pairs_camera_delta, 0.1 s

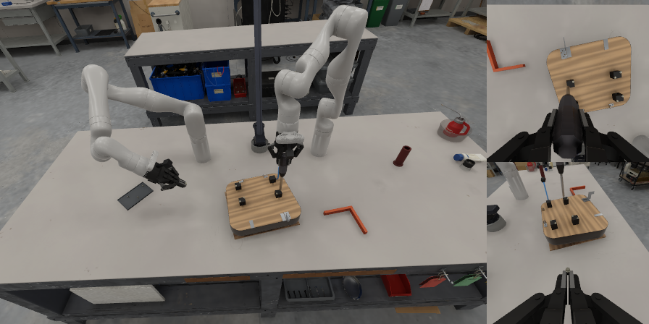R -264 89 989, 77 44 46, -3 75 -66, 2. L 158 -9 913, 4 73 69, -100 4 1, 30. Camera 929, -5 -71 -71

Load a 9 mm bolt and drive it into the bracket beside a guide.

R: position x=+33 y=-11 z=-19 rotation rx=-3.0 ry=+1.9 rz=-5.6 grip=-2 | L: position x=+2 y=+3 z=+4 rotation rx=+0.4 ry=+0.3 rz=-0.4 grip=-11
